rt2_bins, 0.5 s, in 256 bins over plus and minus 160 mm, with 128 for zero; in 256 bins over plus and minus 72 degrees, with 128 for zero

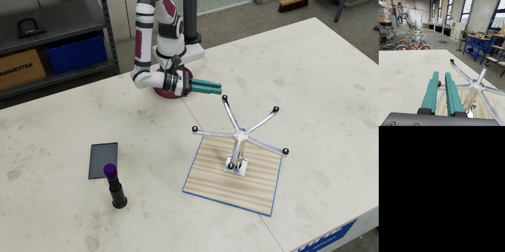R 332 20 248, 40 89 -22, 91 -41 3, 14. Camera 1041 -421 1014, -59 28 -75, 43 90 0

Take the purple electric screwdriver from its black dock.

0 139 50 140 125 132 101 102
